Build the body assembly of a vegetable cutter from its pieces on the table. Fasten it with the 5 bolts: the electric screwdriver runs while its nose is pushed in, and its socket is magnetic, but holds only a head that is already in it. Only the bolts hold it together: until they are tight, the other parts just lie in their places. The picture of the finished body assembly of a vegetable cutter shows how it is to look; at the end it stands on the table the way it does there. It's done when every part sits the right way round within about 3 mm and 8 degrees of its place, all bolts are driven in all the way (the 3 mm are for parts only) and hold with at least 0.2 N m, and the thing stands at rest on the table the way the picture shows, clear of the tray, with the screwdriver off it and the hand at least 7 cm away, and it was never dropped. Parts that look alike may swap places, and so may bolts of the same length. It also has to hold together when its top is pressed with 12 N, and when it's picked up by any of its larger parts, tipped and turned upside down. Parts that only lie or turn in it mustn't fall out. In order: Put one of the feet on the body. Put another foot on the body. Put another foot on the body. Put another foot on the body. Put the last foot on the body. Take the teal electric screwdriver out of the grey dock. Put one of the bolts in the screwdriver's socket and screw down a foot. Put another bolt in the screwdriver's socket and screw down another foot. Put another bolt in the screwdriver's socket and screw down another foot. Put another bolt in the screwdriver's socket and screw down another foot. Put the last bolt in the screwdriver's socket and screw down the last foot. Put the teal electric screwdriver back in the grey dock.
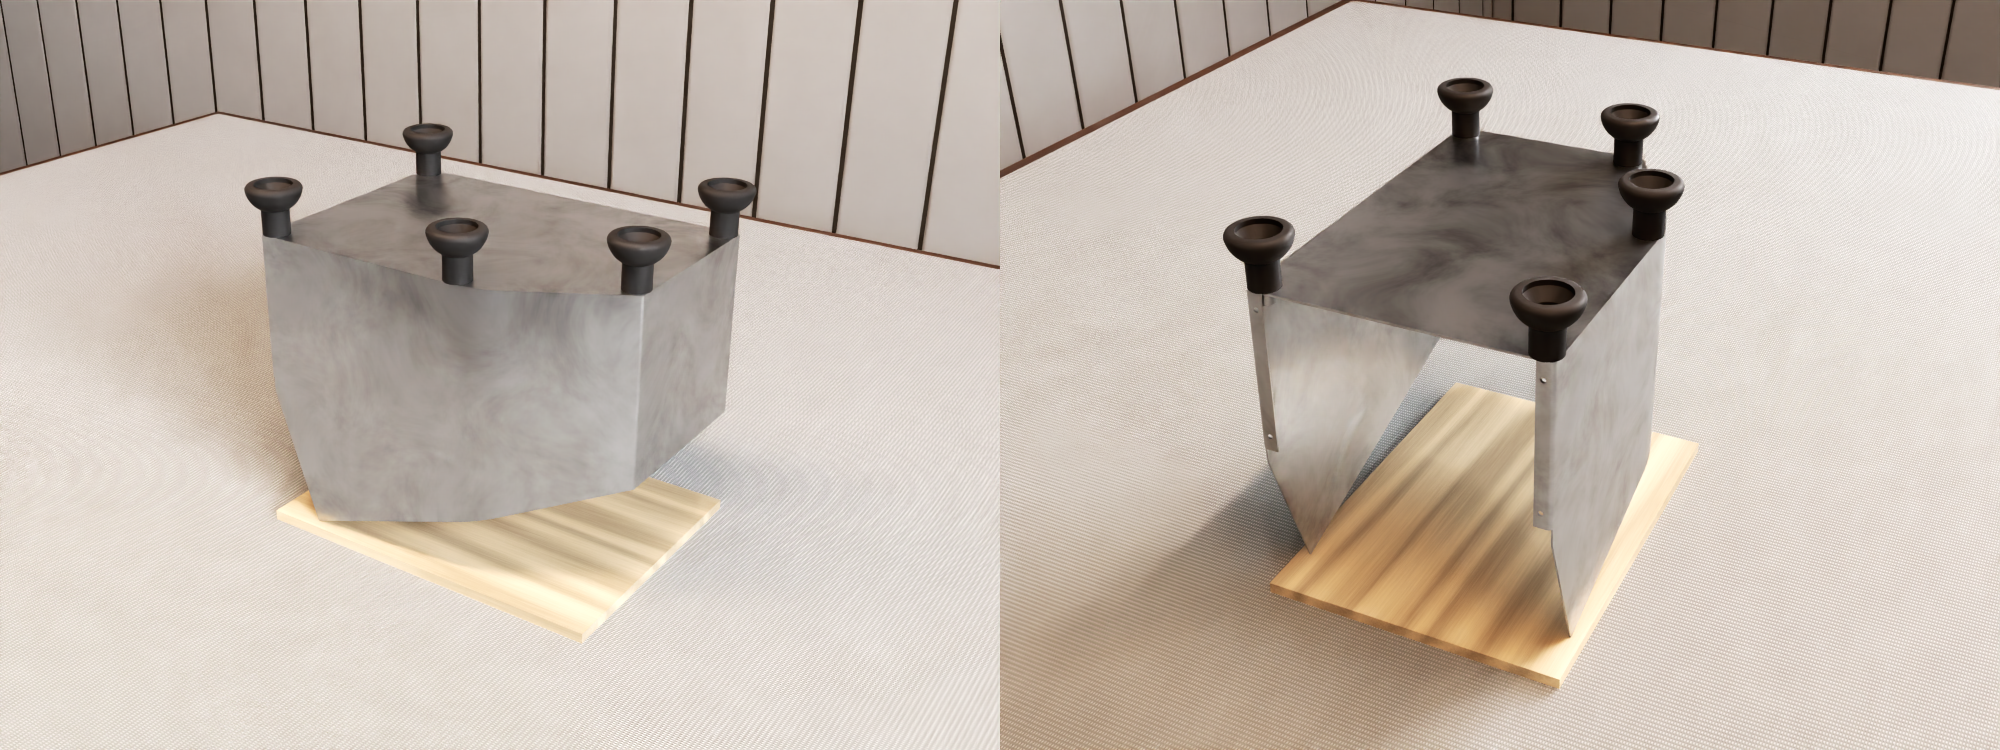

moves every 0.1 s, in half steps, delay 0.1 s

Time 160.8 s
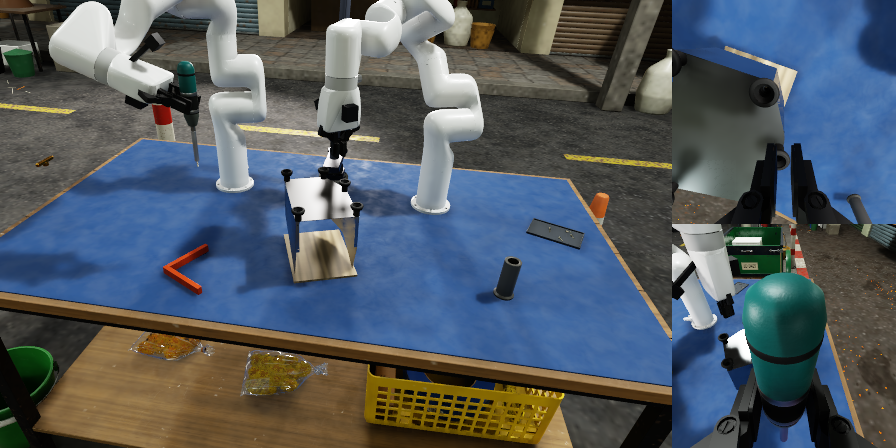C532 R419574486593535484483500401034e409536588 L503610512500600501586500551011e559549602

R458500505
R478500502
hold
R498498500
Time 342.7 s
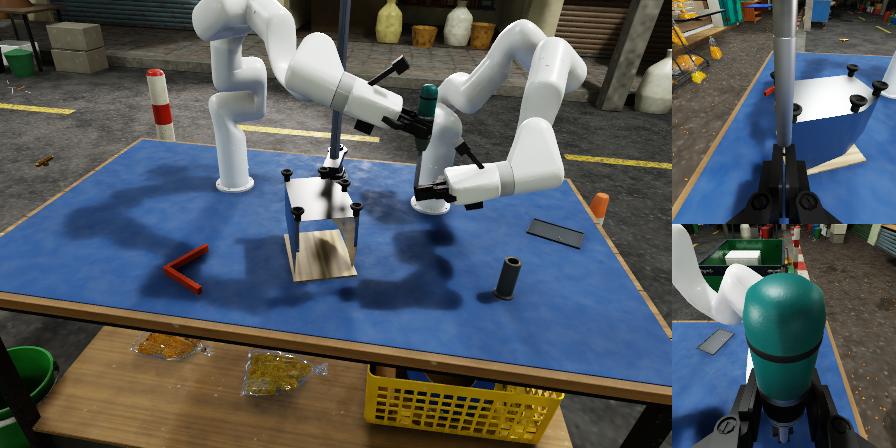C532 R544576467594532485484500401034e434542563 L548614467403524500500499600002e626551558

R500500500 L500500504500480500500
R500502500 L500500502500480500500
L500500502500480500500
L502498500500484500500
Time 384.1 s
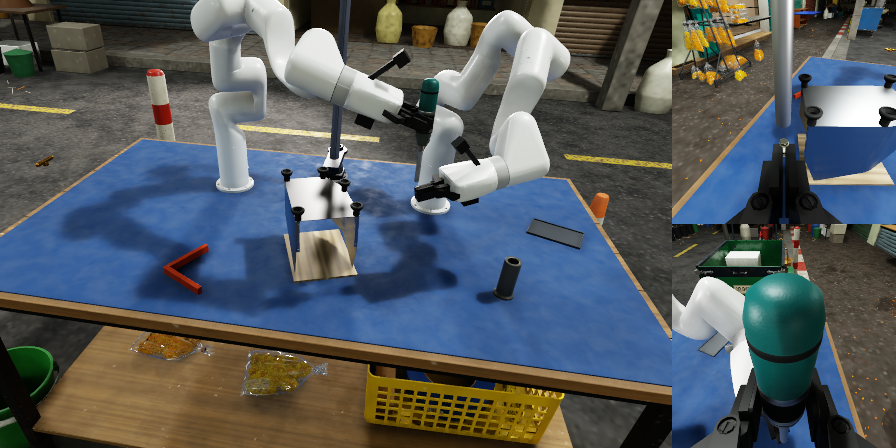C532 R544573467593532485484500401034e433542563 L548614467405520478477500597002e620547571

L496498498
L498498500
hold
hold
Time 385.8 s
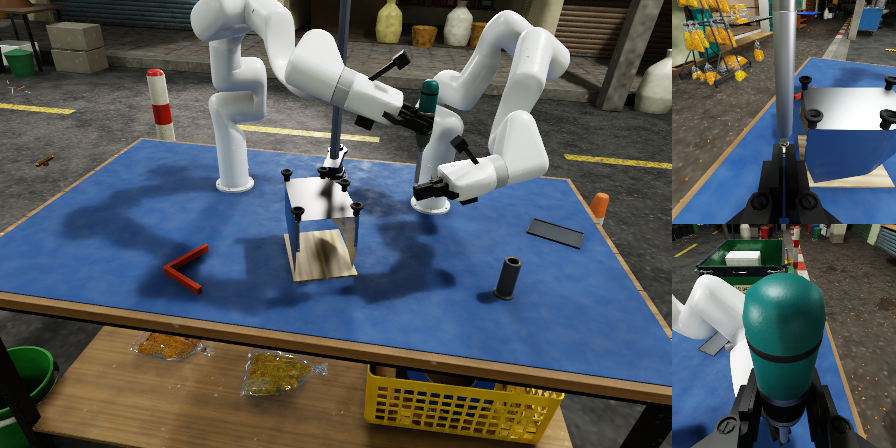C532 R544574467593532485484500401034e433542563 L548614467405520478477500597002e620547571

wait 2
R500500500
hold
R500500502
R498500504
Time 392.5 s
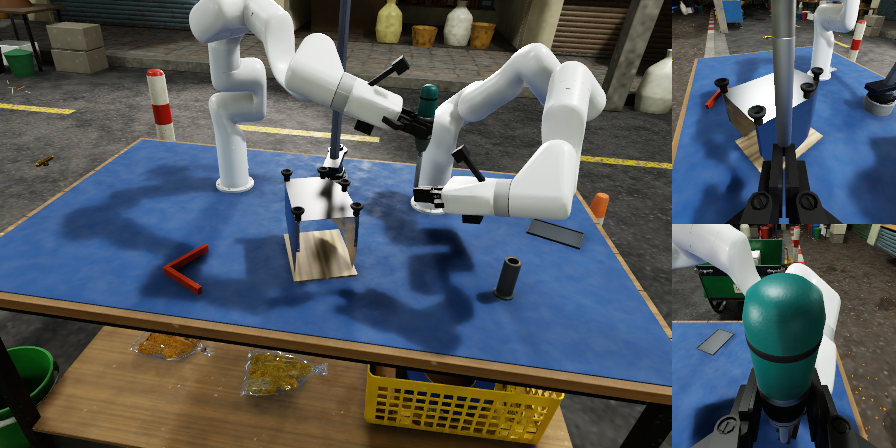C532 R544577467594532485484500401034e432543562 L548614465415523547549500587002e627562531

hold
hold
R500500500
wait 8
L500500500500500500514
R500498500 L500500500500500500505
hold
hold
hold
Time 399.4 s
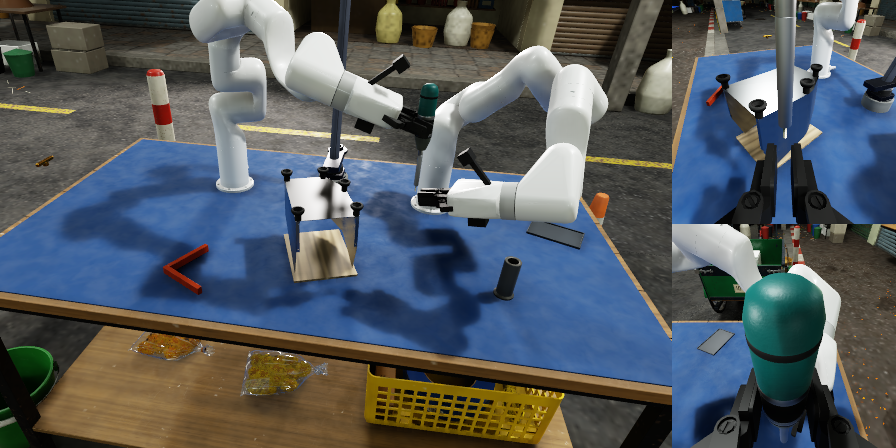C532 R544576467593532485484500401034e432542562 L550615463415523547549500587011e628563530

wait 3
R498496500 L500500500500500500540
R494484502 L506500496500500500540
R488472505 L515500493500500500540
R466464520 L523494488498496498540e498496504
R441468534 L529484486498494496540
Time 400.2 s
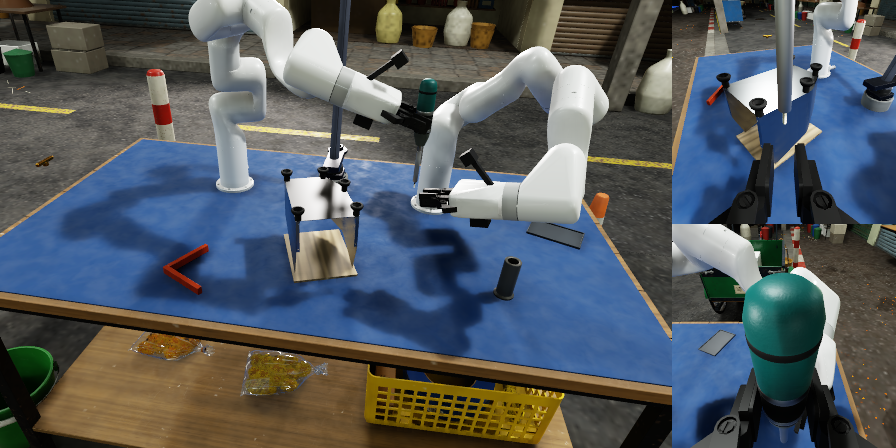C532 R543573467594532485484500401034e431542563 L552615463415524547548500587021e628564530

R420470546 L533462486498490494532
R414486556 L533450492498488494500
R413496558 L526436496498488496500e485464539
R412502556 L522434502500488496500
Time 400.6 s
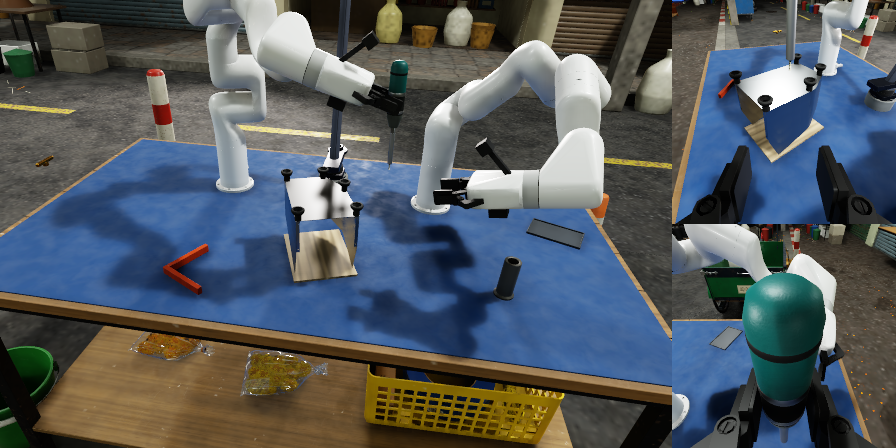C532 R528567477594532484484500401034e424536580 L559607460413528540542500591057e627560535

R407506559 L520428501498486496500
R407510561 L518426501498488496500e475464540
R409514557 L518426503498488498500
R409520557 L516424505498488498500
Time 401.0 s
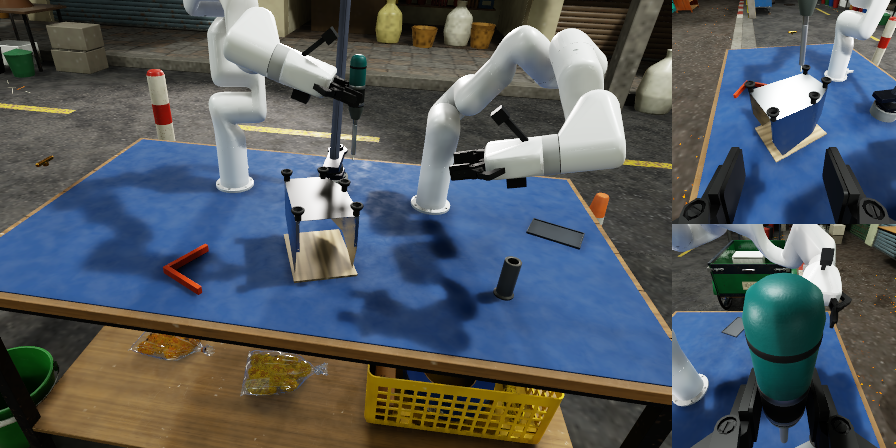C532 R508568490593532484483500401034e419536599 L563592460410531531533499595062e622552544

R410522555 L518426505500488498500
R408524555 L514424507500488498500e470474532
R408530555 L512430505500488500500
R412538552 L508438503498490500500
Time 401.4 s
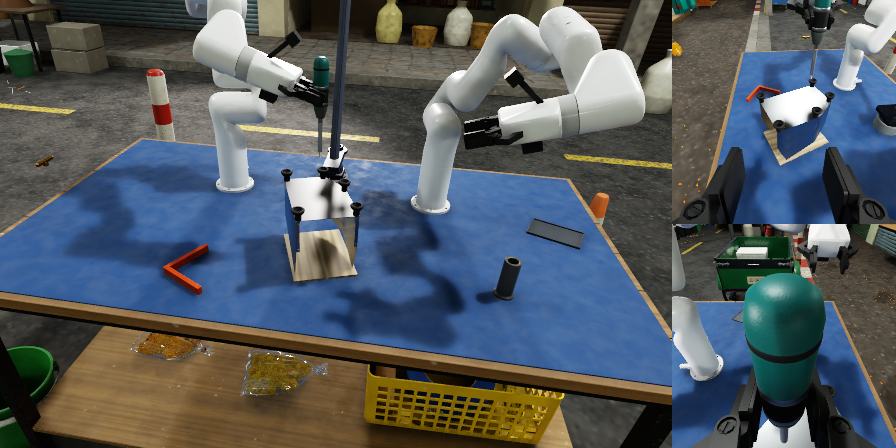C532 R488573502593532484483500401034e416540616 L567576461408533522523499597062e616546552

R424548546 L510448501500492500500
R435554537 L508454503500494500500e485492509
R460556523 L506466502
R483548509 L504474502
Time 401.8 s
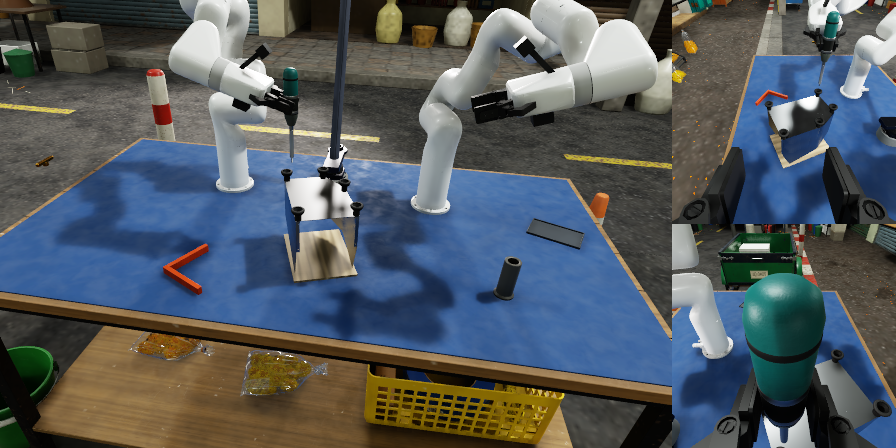C532 R471583512593532484484500401034e415545627 L569564462407534516517500599062e612543556

R498536502 L502488502
R500522500
R500514500 L500500500
R500510498
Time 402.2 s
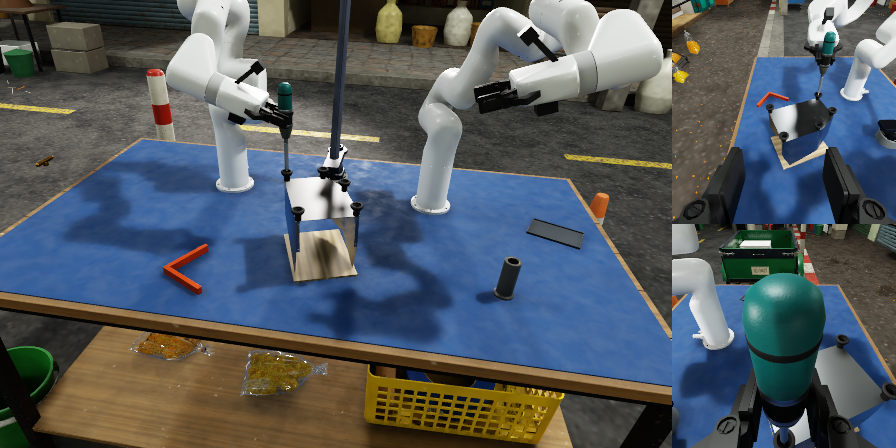C532 R469591513593532485484500401034e415544626 L569560462407534515516500599062e612543556

R500506498 L500500500500498500500
R500504500
hold
L500500500
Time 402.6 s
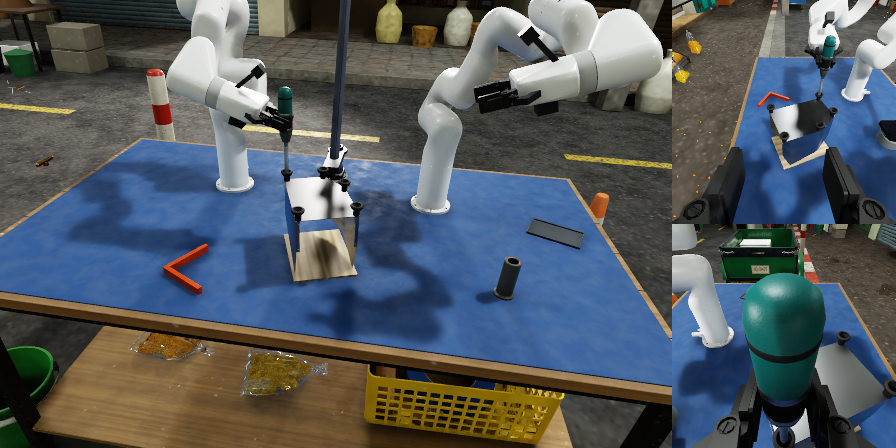C532 R469593513593532485484500401034e415544625 L569560462407534515515500599062e611542557

hold
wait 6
R498500500
R500502500
R500504500
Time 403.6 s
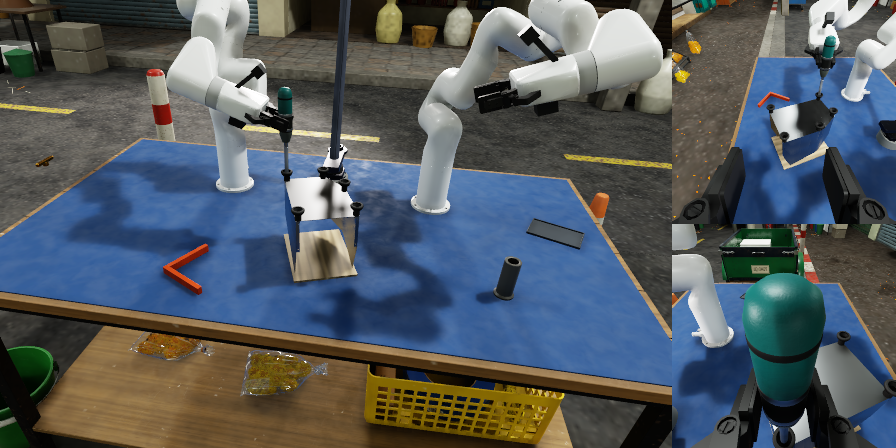C532 R469593513593532485484500401034e415544625 L569560462407534515516500599062e611542557

hold
R498502500
hold
hold
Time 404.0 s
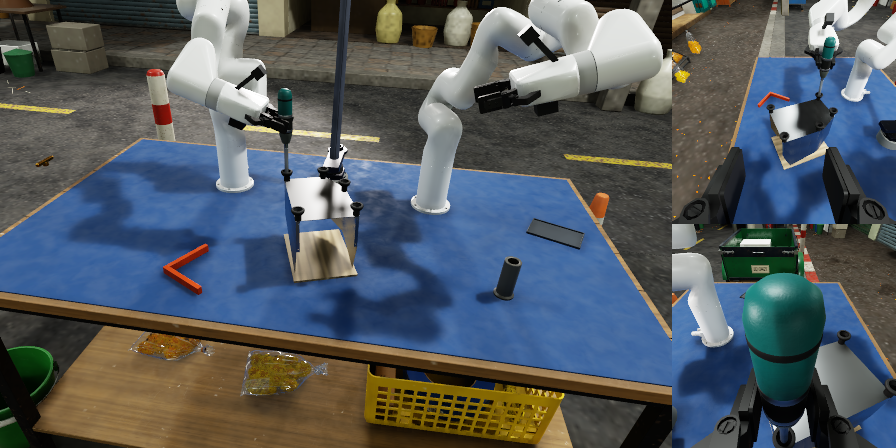C532 R469593513594532485484500401034e415543625 L569560462407534515516500599062e611542557

hold
R500500498
R502498498
R502498500
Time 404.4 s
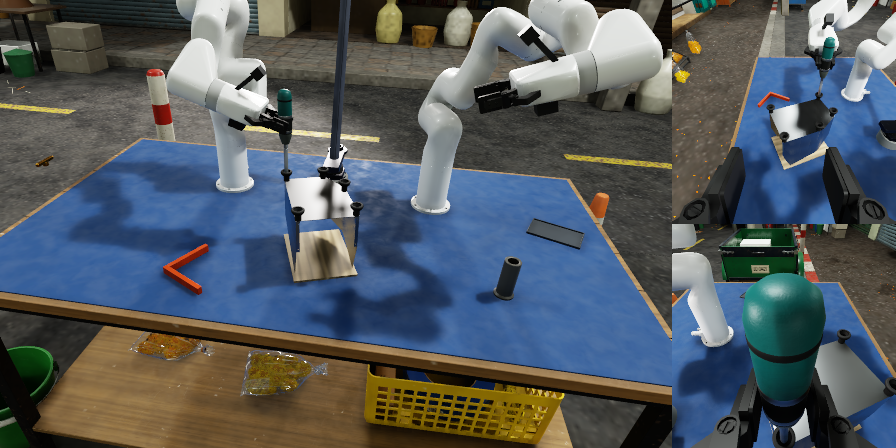C532 R469594513593532485484500401034e415543624 L569560462407534515516500599062e611542557

R502498504
R500498504
R496498502
hold
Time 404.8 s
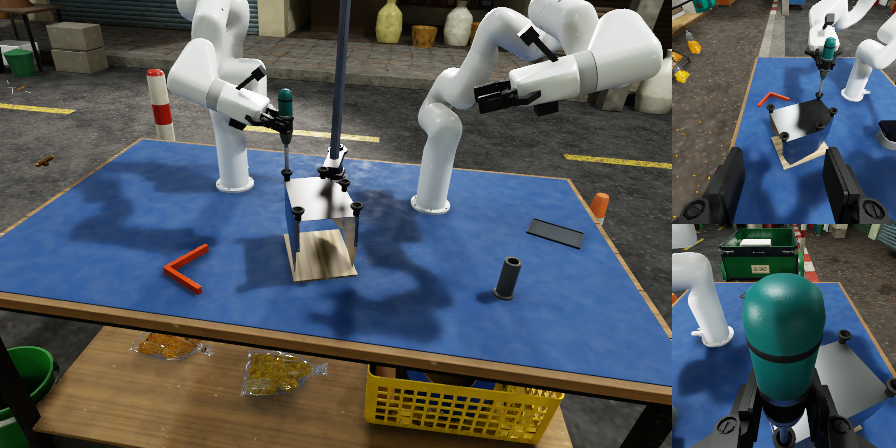C532 R470594514593532485484500401034e415544625 L569560462407534515516500599062e611542557

R496498496
R500500494
R504498496
R506498502
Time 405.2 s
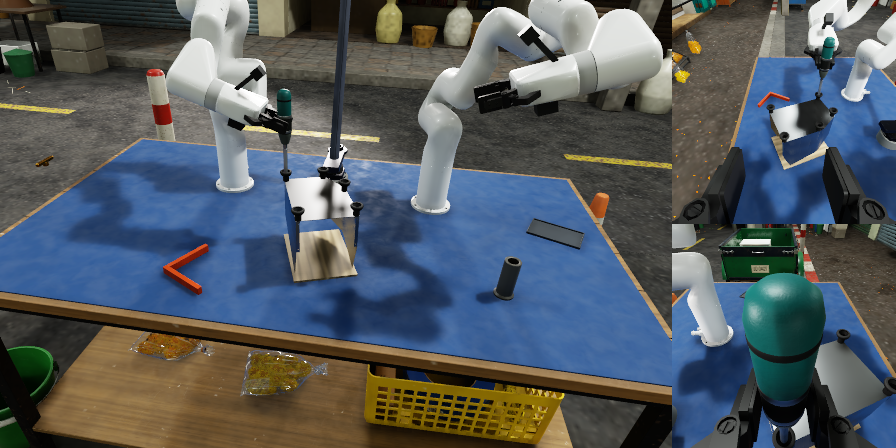C532 R469594513593532485484500401034e415543624 L569560462407534515516500599062e611542557

R504498506
R500500504
R498498500
R496498498
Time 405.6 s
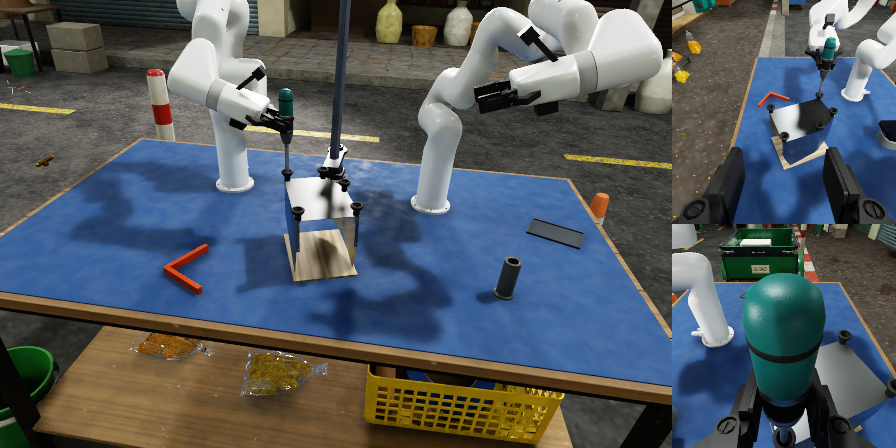C532 R470594514593532485484500401034e414544625 L569560462407534515516500599062e611542557

hold
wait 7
R500500500
R500502500
R500506500
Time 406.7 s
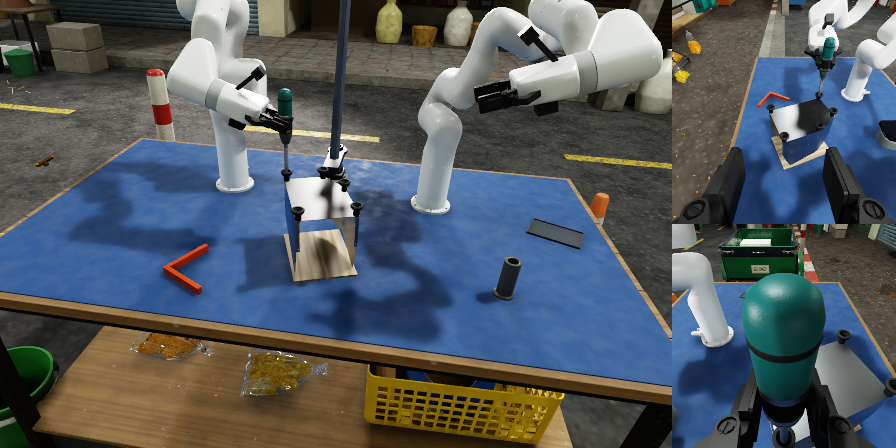C532 R469594513593532485484500401034e414543625 L569560462407534515516500599062e611542557

R500506502
R500504502
R500502500
hold
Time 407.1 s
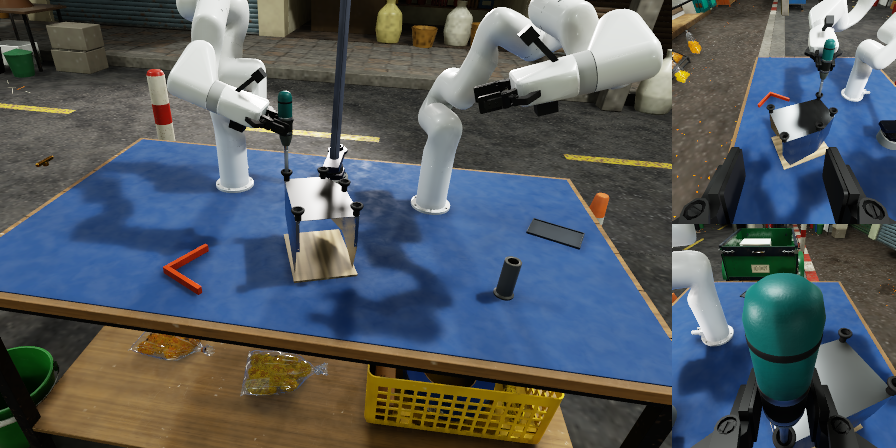C532 R469595514593532485484500401034e414543624 L569560462407534515516500599062e611542557

R500500502
R498500502
R496500498
R498500496
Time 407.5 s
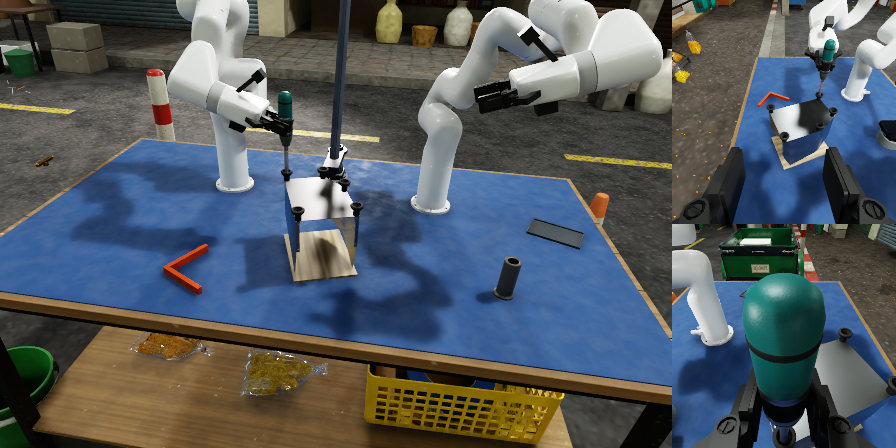C532 R469595514593532485484500401034e414543625 L569560462407534515516500599062e611542557

R502500496
R504500500
R504500504
R502500504
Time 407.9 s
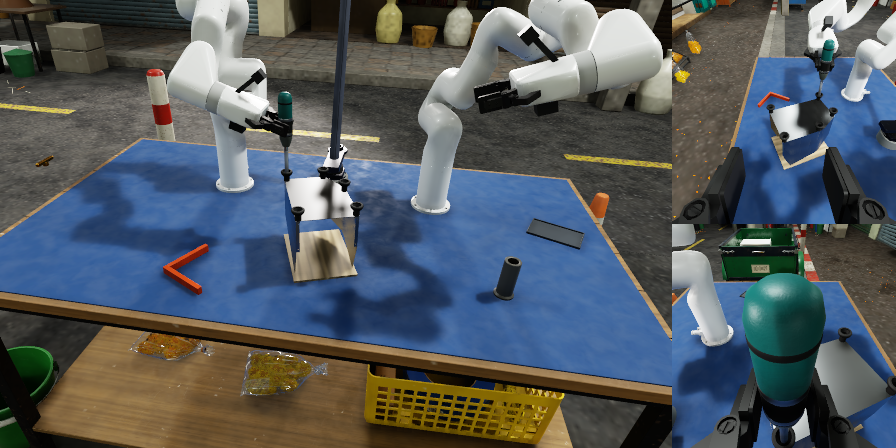C532 R469595513593532485484501401034e414543624 L569560462407534515516500599062e611542557

R498500502
hold
R498500498
R500502498
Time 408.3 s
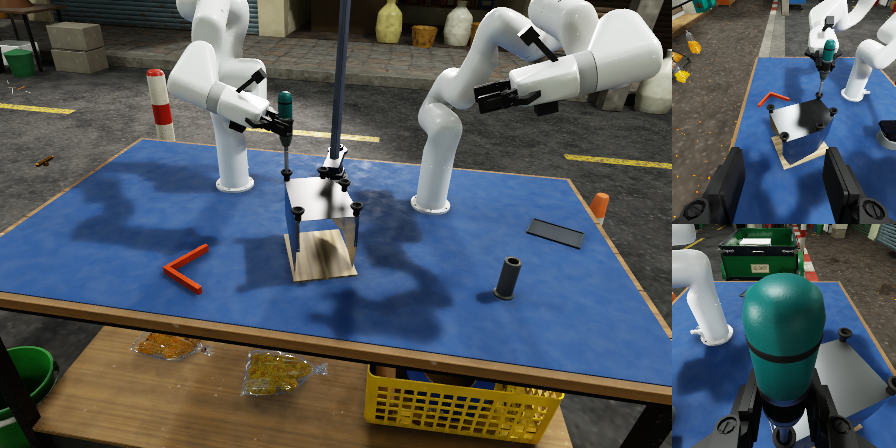C532 R469595514594532485484500401034e414543624 L569560462407534515516500599062e611542557

R500506500
R500510500
R500512500
R500510500
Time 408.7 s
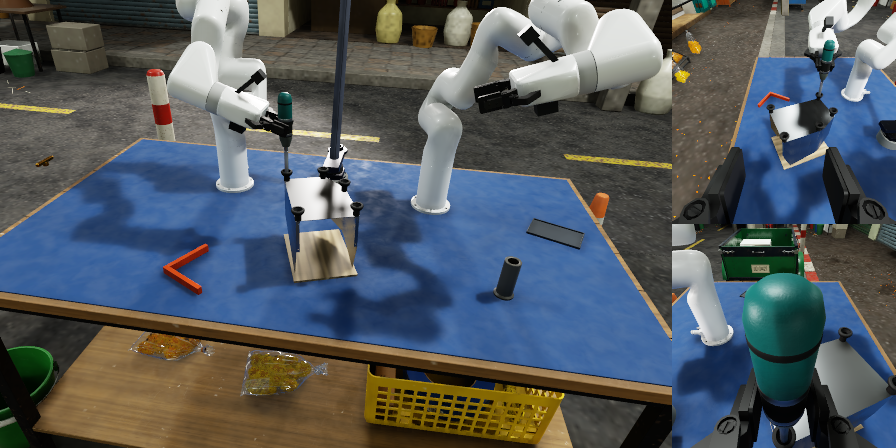C532 R469596513594532485484500401034e414543624 L569560462407534515516500599062e611542557

hold
hold
hold
R500508500
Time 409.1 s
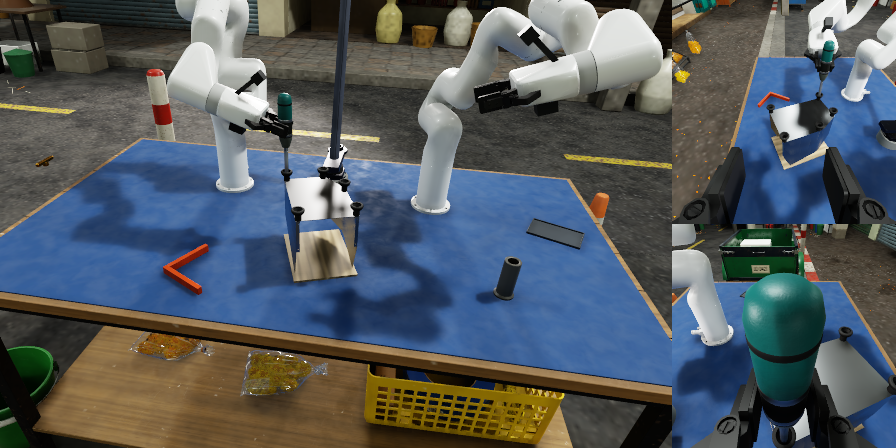C532 R469596513594532485484501401034e414543623 L569560462407534515516500599062e611542557

hold
hold
hold
hold
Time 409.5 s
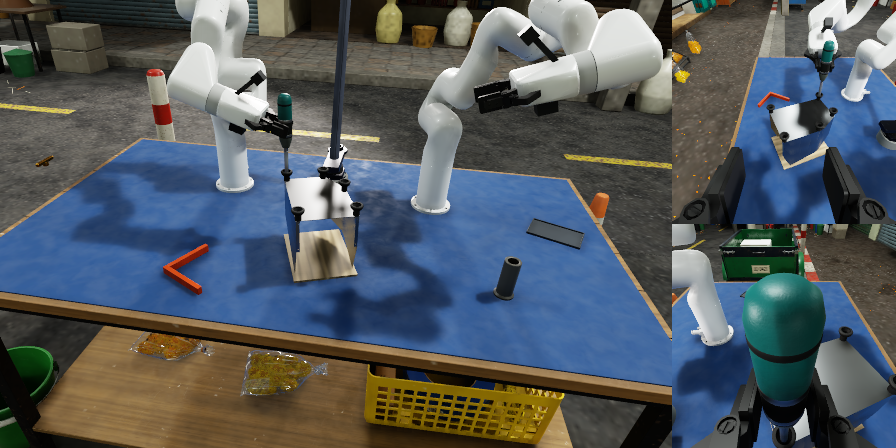C532 R469596513594532485484501401034e414543623 L569560462407534515516500599062e611542557

hold
hold
hold
hold
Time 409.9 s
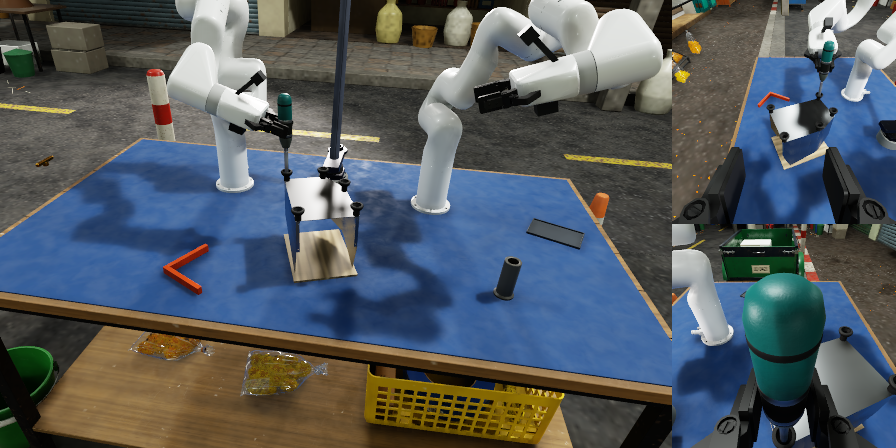C532 R469596513594532485484501401034e414543623 L569560462407534515516500599062e611542557

hold
hold
hold
hold
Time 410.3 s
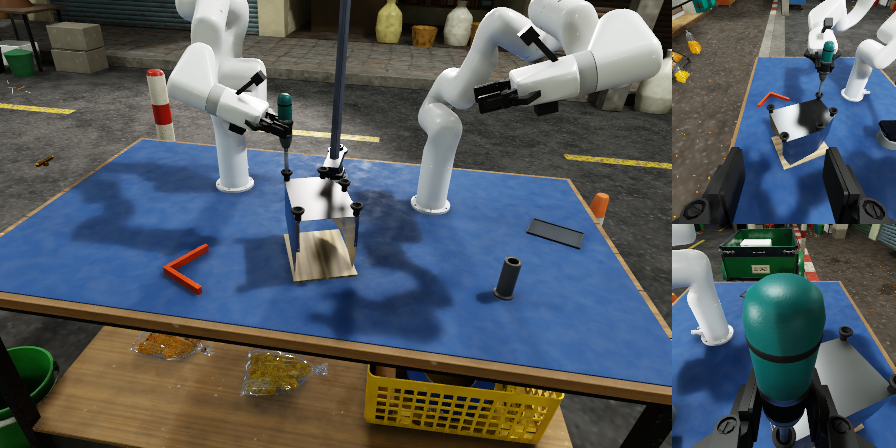C532 R469597513594532485484501401034e414543623 L569560462407534515516500599062e611542557

hold
hold
hold
hold
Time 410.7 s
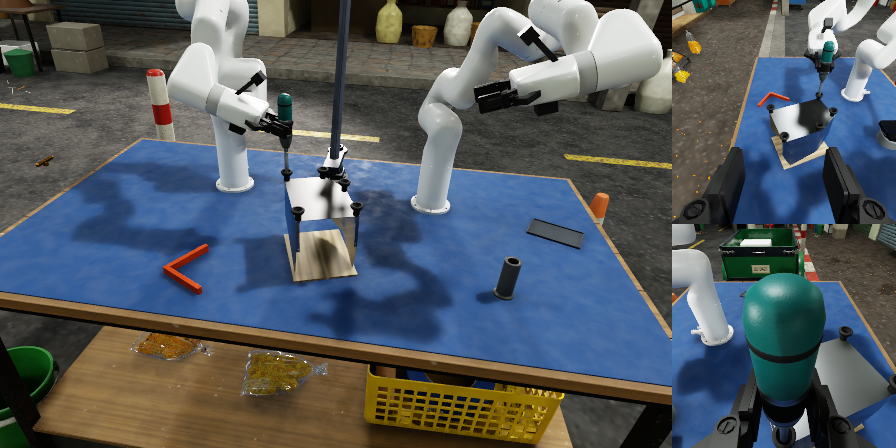C532 R469597513594532485484501401034e414543623 L569560462407534515516500599062e611542557

R500506500
R500508500
R500510502
hold
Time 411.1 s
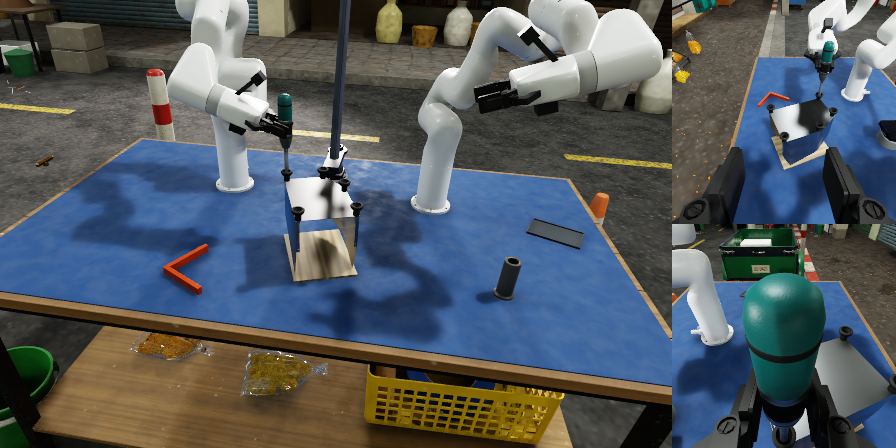C532 R469597513594532485484501401034e414543623 L569560462407534515516500599062e611542557

R500510502
hold
hold
R502508500
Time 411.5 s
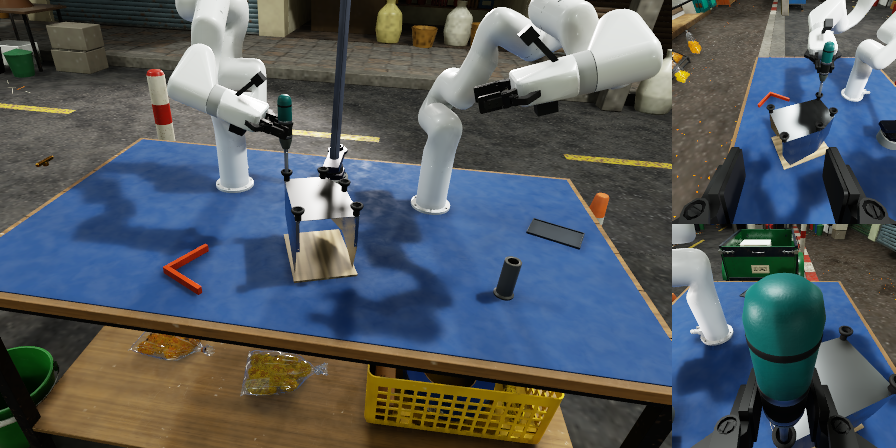C532 R469597513594532485484500401034e414543623 L569560462407534515516500599062e611542557

hold
hold
hold
hold
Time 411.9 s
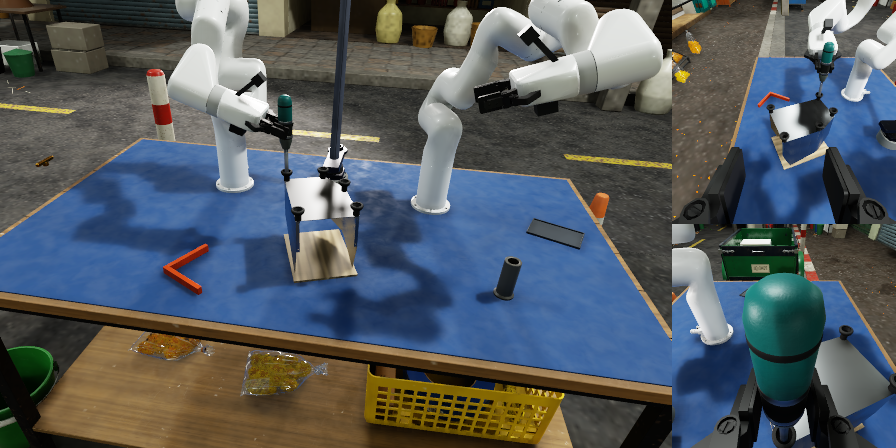C532 R469597513594532485484500401034e414543623 L569560462407534515516500599062e611542557

R500508502
hold
hold
hold
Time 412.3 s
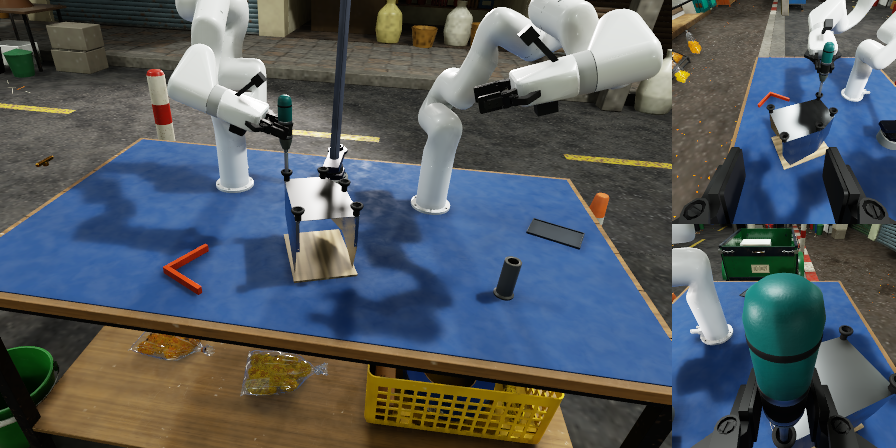C532 R469597513594532485484500401034e414543623 L569560462407534515516500599062e611542557

R502510502
hold
R500508500
R500508500
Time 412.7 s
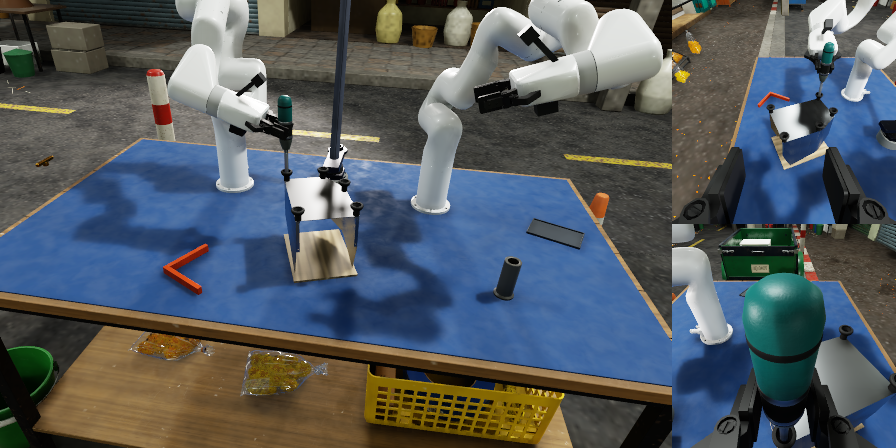C532 R469598514594532485484500401034e414543623 L569560462407534515516500599062e611542557

hold
hold
hold
hold
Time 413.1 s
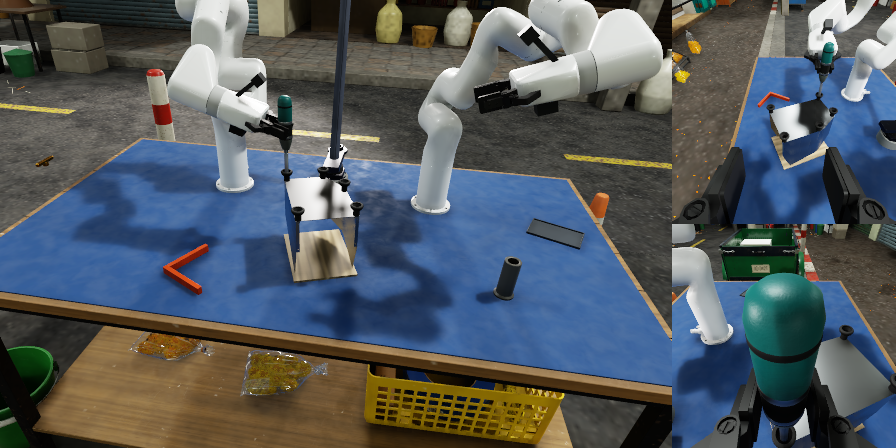C532 R469598513594532485484500401034e414543623 L569560462407534515516500599062e611542557

hold
R500504500
R500500500
R500498500
R500498502
hold
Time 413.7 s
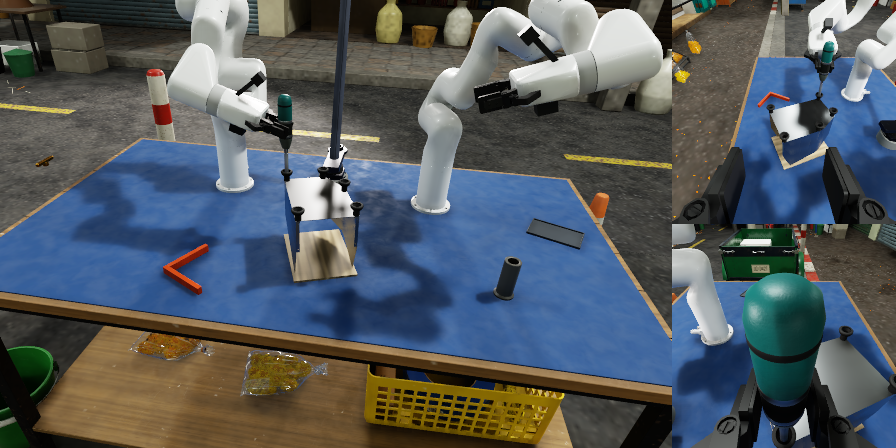C532 R469597513594532485484500401034e414543623 L569560462407534515516500599062e611542557

hold
hold
hold
hold
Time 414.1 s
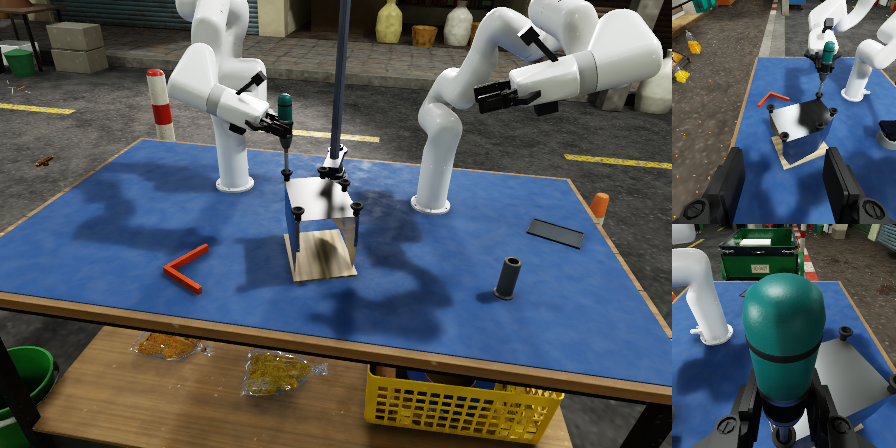C532 R469597514594532485484500401034e414543624 L569560462407534515516500599062e611542557

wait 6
R500498500 L496500500
R500492500 L490500501
R500486500 L480500504
R500480500 L469500508
R500476498 L457502509e471486510
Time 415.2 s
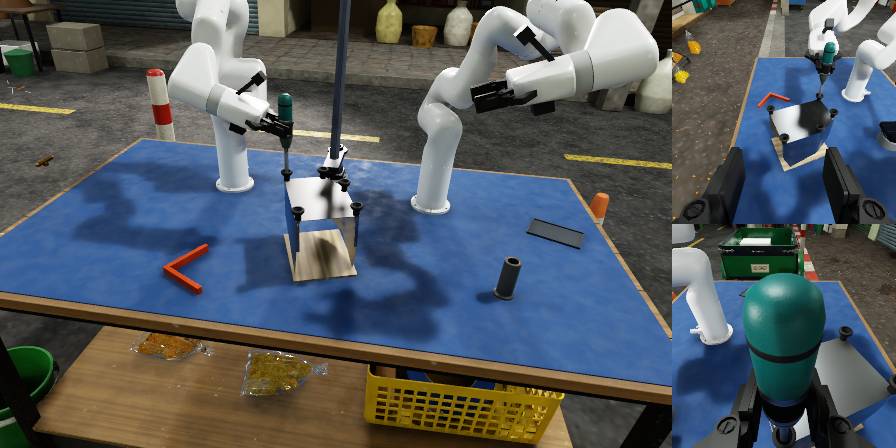C532 R469596514593532485484500401034e414543624 L567560463407534515516500599062e610542557

R500484498 L447502510
R500482500 L445502508
R500476502 L449500506
R502468498 L451500506
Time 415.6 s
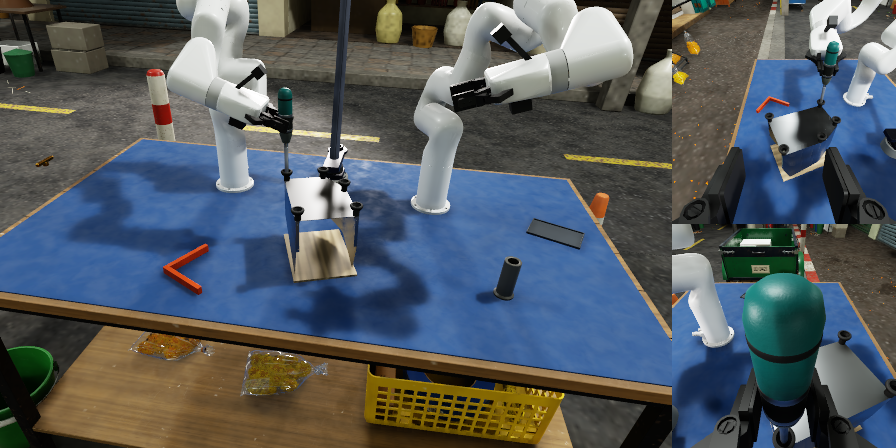C532 R469593514593532485484500401034e414544625 L556560465407534515516500599062e604539560

R510460495 L465500507
R525456488 L478500504
R542458477 L482498503
R557466466 L486500503
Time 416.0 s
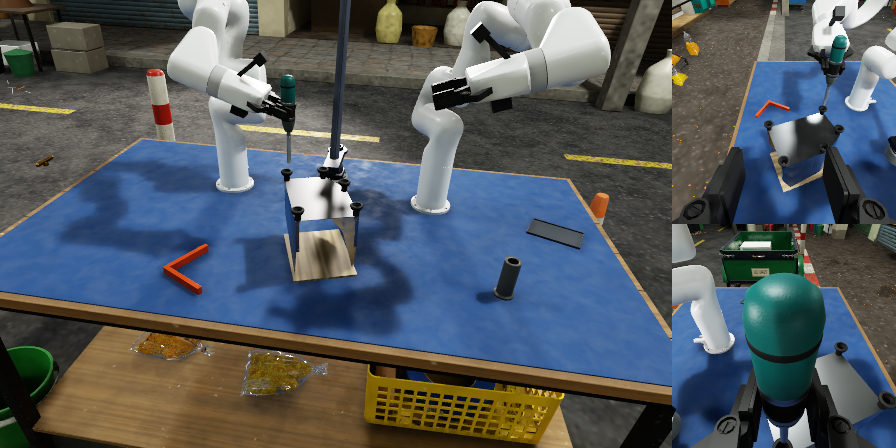C532 R472584512593532485484500401034e414544626 L548560466407534515515500599062e604539562

R569468457 L492498499
R580472450 L492500499
R586478446 L494500502
R588482444 L496500502
